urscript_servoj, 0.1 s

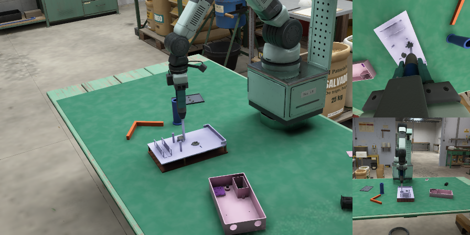R joints -3 34 -5 109 4 37 14, 460 -43 202, 0 0 -100, -33 -94 0, 35. Camera 1069 1182 854, -38 -80 -46, -88 46 -8
servoj([-0.0443, 0.5963, -0.0906, 1.9023, 0.0761, 0.6461, 0.2449])
rq_move(160)

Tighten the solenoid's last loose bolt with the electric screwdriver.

servoj([-0.0422, 0.6015, -0.0894, 1.9082, 0.0781, 0.6325, 0.2434])
rq_move(255)
